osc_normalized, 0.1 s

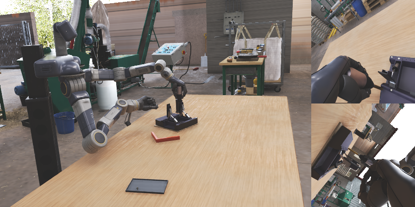R 539 -78 158, 96 -26 -11, 26 97 0, 0, tips 18 41 105, 19 53 107, 7 44 68, -10 42 61, -22 41 54. L 721 98 163, 1 1 -100, -98 18 -1, 22, tips 14 -26 124, 24 -63 125, 7 -63 125, -10 -43 56, -21 -42 51. Base. Camera 159 -1711 580, 21 95 -23, 97 -23 -6

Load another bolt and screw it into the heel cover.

[0.000, 0.000, 0.000, 0.000, 0.000, 0.000, 1.00, 0.000, 0.000, 0.000, 0.000, 0.000, 0.000, 0.000, 0.000, 0.000, 0.000, 0.000, 0.000, 0.000, 0.000, 0.000, -0.003, 0.001, 0.001, 0.000, 0.000, 0.000, 0.85, 0.000, 0.000, 0.000, 0.000, 0.000, 0.000, 0.000, 0.000, 0.000, 0.000, 0.000, 0.000, 0.000, 0.000, 0.000, 0.000, 0.000, 0.000]
